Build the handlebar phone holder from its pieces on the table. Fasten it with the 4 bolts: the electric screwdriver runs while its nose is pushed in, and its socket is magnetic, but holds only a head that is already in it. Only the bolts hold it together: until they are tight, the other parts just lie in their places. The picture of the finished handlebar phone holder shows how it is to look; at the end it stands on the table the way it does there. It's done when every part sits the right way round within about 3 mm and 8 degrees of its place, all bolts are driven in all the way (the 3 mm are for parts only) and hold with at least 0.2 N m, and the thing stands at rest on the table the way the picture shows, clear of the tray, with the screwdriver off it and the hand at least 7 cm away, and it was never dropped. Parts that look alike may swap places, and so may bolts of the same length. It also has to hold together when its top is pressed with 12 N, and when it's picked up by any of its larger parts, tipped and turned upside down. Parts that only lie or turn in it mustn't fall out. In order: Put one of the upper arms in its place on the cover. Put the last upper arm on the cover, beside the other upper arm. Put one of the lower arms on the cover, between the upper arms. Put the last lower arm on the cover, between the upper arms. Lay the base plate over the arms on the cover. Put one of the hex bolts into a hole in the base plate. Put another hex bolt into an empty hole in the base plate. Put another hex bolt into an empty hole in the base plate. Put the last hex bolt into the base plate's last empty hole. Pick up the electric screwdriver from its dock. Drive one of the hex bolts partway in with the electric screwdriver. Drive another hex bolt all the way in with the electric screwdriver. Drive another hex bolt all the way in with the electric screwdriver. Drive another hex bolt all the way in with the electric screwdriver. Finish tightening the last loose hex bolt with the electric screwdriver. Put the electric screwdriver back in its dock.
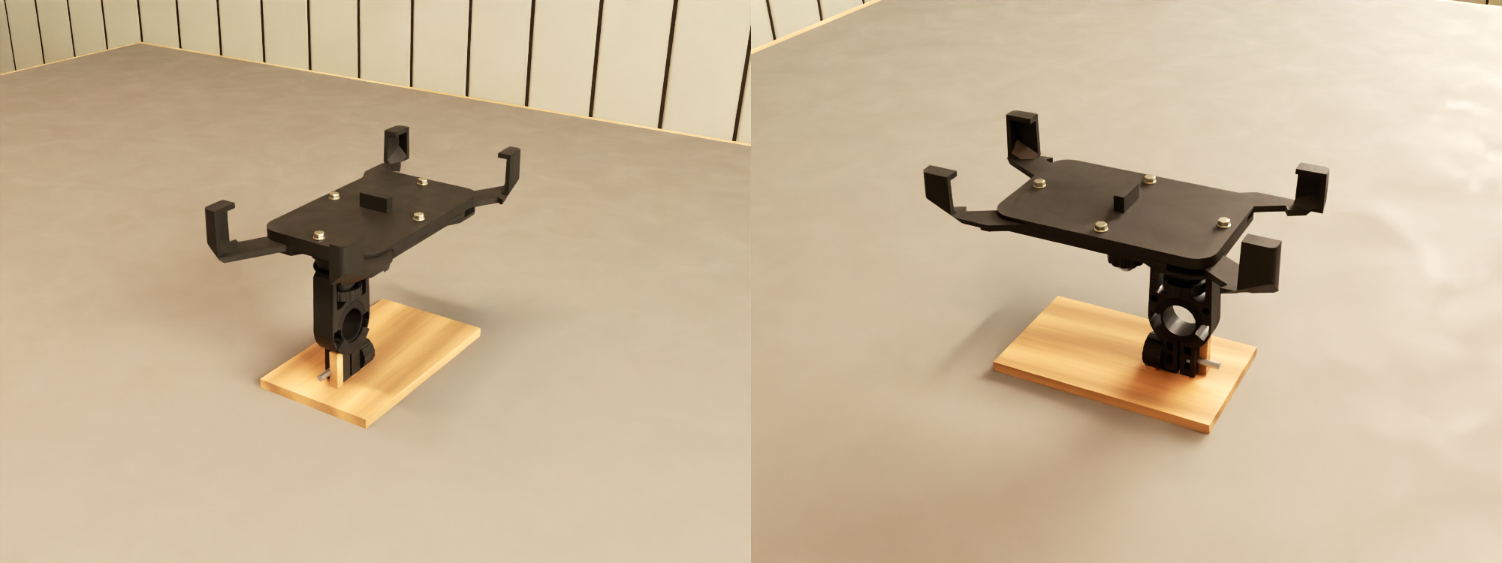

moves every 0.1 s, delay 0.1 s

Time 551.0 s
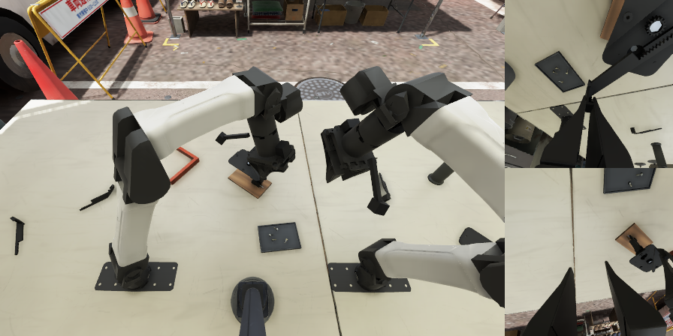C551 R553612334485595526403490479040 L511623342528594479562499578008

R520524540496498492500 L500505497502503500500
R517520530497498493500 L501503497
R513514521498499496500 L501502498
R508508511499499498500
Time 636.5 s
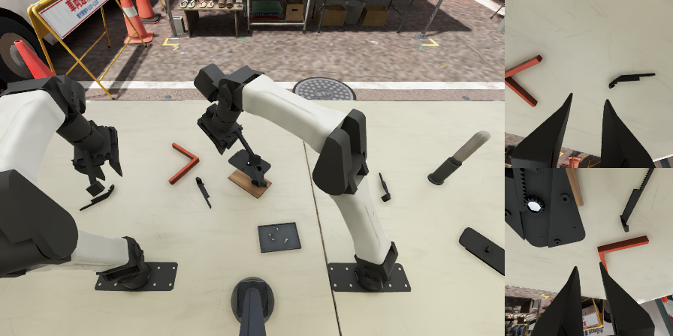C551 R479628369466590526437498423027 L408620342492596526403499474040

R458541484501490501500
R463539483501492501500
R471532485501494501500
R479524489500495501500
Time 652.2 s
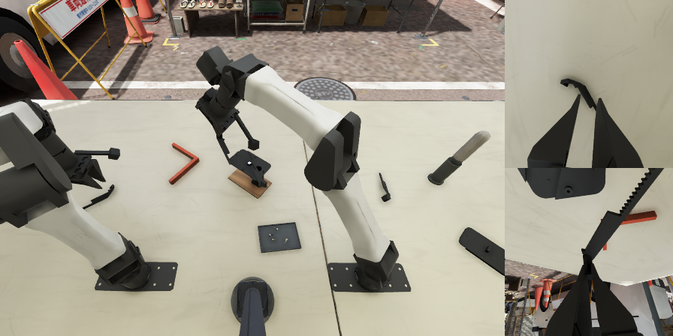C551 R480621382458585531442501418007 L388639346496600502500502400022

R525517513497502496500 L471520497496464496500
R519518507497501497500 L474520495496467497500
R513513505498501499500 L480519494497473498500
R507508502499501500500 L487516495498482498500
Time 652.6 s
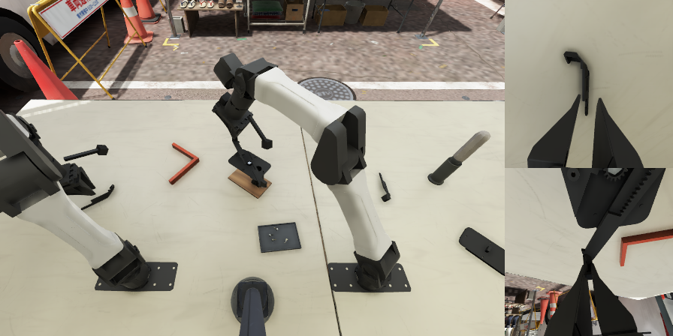C551 R489627386463588529440501420007 L378647345501600497544497410022

R503502501 L493513495498490499500
R502497501 L496510496
L498508498499498499500
hold
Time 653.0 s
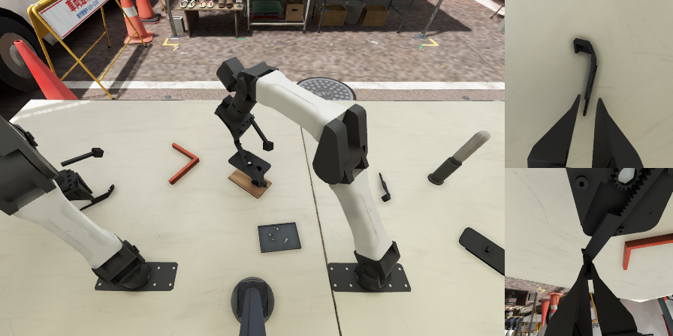C551 R490630387463589528439500421007 L375651343502600495554495416022

L500504499
L500502499
R500495501501500501500
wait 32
R499498501
R498500502501501502500
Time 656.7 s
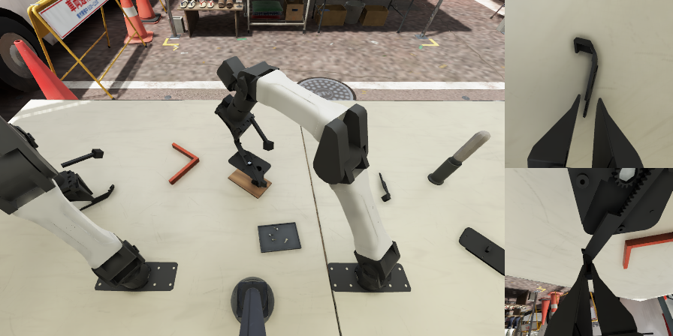C551 R490630387463589528439500421007 L375652343503600495554494416022

R500502503
R501502501
R503500501500500500500
R504499502
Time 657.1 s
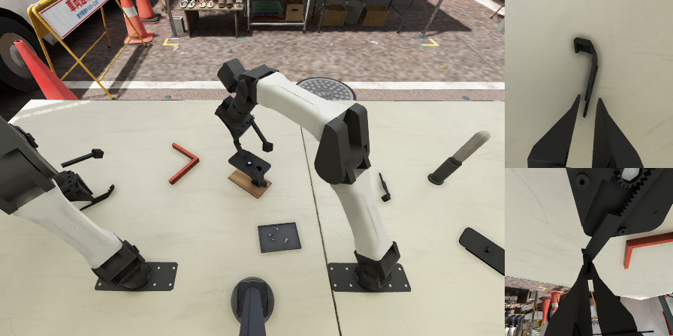C551 R490631387463588529439500421007 L375652343503600495554494416022

R504499502500501499500
R504499502
R504500502
R504501501
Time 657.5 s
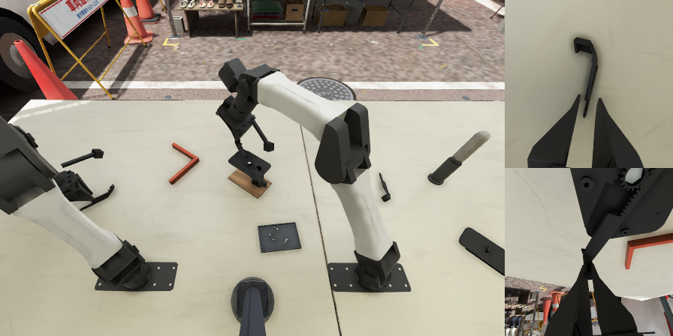C551 R490631387463588529438500421007 L375652343503600495554494416022

R504500501501500499500
R504499502
R503498503502500500500
R501497503
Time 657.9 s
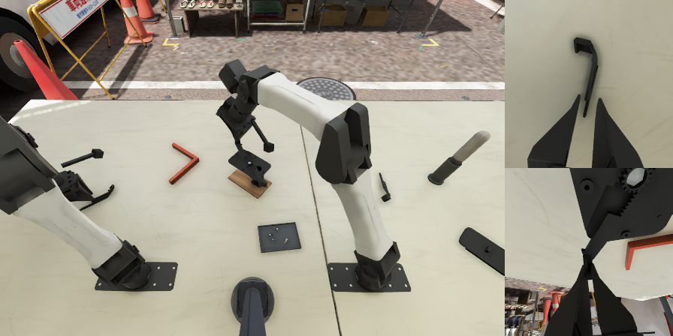C551 R490632388463588529438501421007 L375652343503600495554494416022

R498499501501499501500
R496499501
R496499502501499502500
R496499504
R496499504502499501500
R497498505
R500499506502500500500
R501500504
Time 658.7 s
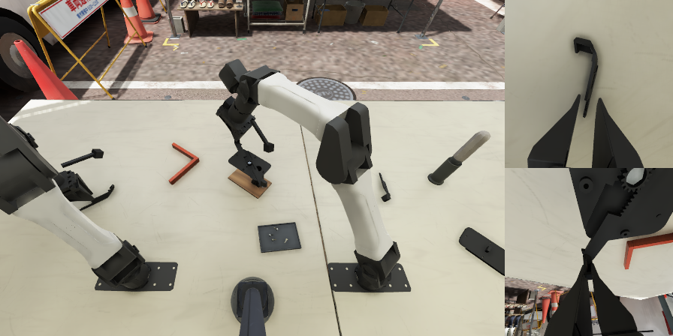C551 R490632387462588529439500421007 L375652343503600495554494416022

R502501503501500499500
R503503501500500499500
R501505500499500499500
R500507499498500499500
R502508501
R504508502499500498500
R504509501499500497500
R505509501
R505509501
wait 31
R502507499500500498500
R499503498500500499500
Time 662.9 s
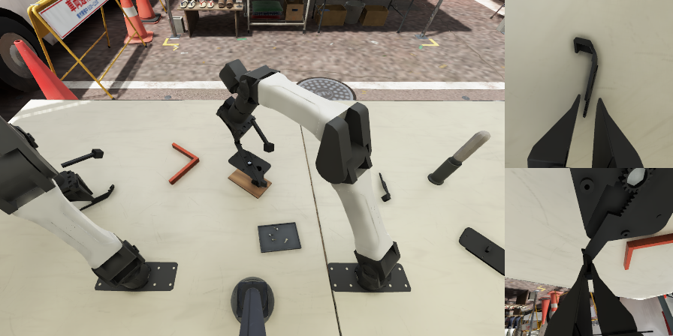C551 R490632387462588529439500421007 L375652343503600495554494416022

R497501499501500500500
R495499499501500501500
R495498501502500501500
R496498503503500501500
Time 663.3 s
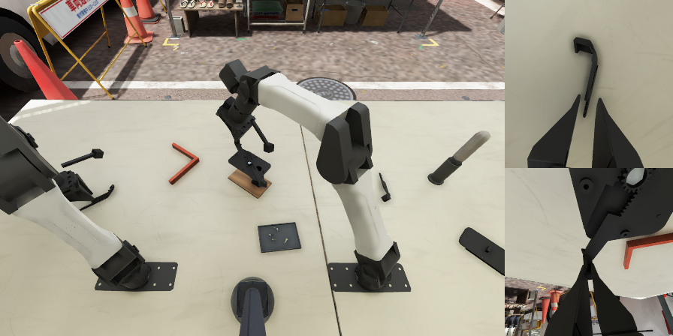C551 R489632387462588529439500421007 L375652343503600495554494416022

R498498504503500501500
R499498504503500500500
R500499503502500499500
R503500503501500498500
R502502500
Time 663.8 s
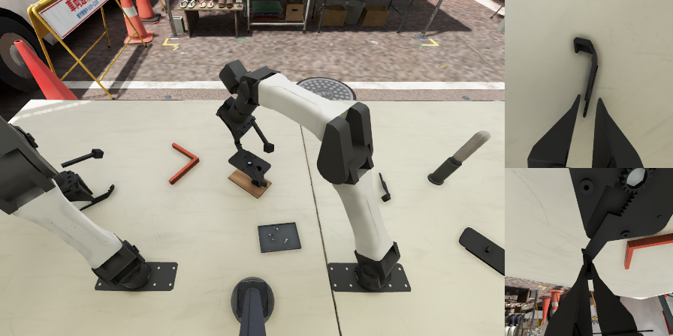C551 R490632387463588530439501421007 L375652343503600495554494416022

R500505498499499499500
R500506499498500499500
R498506497498499499500
R498506497498499499500
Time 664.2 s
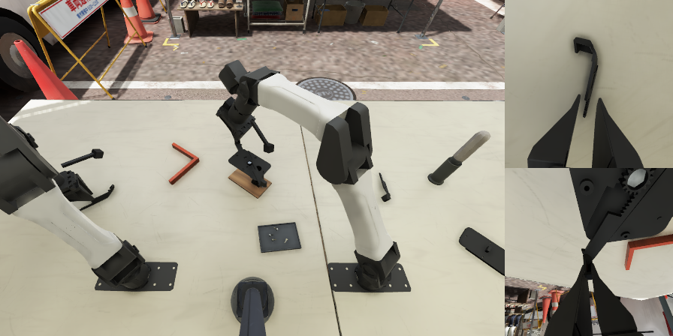C551 R490632387463588529439500421007 L375652343503600495554494416022

R497506497498498500500
R496506496
R496507496498498500500
R496507496
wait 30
R497504498499499500500
R499501499500499500516
hold
hold
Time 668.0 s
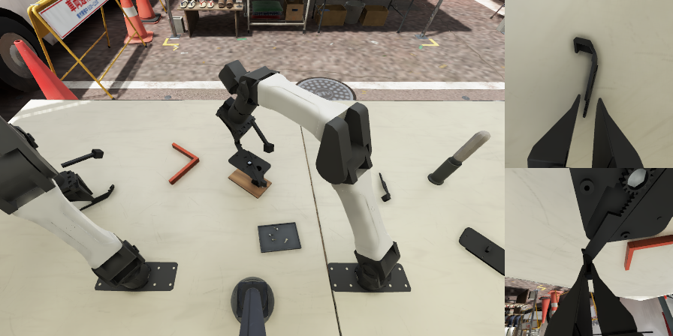C551 R490632387463588529439501421009 L375652343503600495554494416022

hold
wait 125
R499500500
R499498500500500500500
R498494499
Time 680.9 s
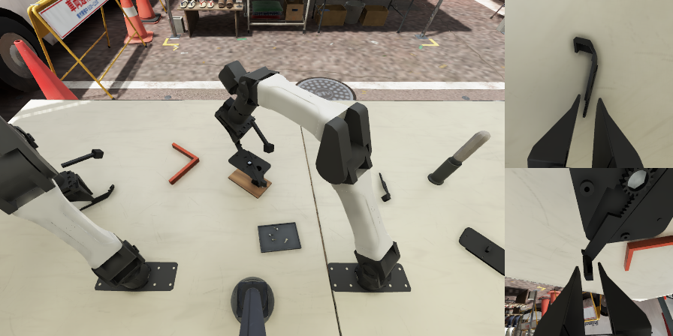C551 R490632387463588529440501420023 L375652343503600495554494416022

R499486499500501500500
R497479496500502501500
R495470488500505504500
R493463480500509507500
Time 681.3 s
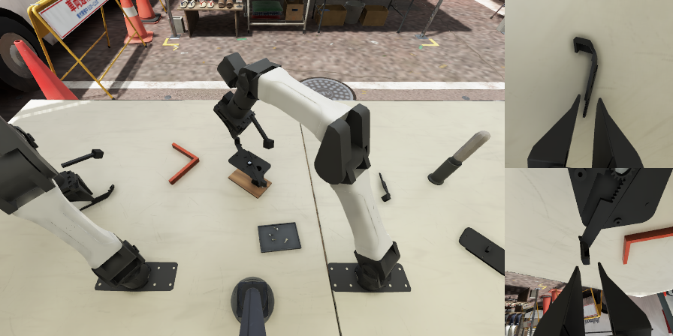C551 R489625385462587530437500422023 L375652343503600495554494416022

R492457474500512509500
R491453472500514511504
R494452469499515512500
R496453468499515513500
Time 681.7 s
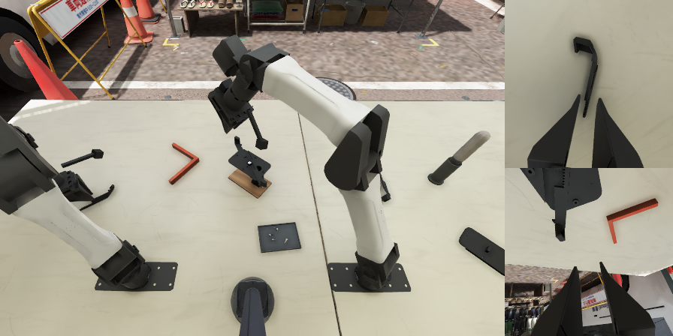C551 R485611377457583536427491432027 L375652343503600495554494416022

R499457466497515513500
R500460466497515514500
R501460467496514515500
R502459466496514515500
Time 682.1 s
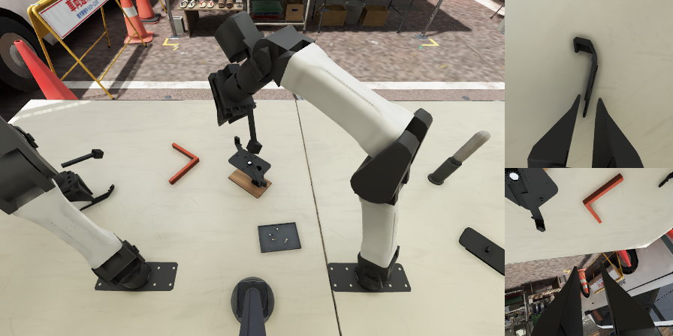C551 R484593363448574543418472449027 L375652343503600495554494416022

R503459468495513515500
R506462468495512515500
R506471474496510512500
R504481480497507508500
